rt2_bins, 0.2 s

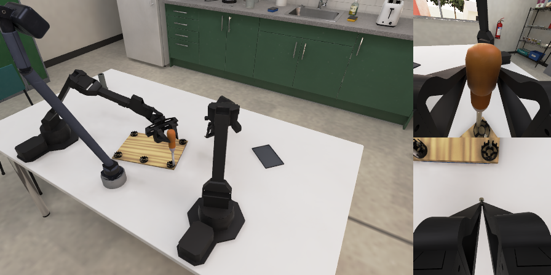R 394 -235 838, -20 39 -90, 91 40 -2, 2. L 199 -178 927, -38 -91 -15, -93 38 1, 37. Camera -491 -757 1633, 68 40 -62, 52 -86 0

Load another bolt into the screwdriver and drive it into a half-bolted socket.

0 106 153 124 130 146 114 255 128 128 128 128 128 128 133
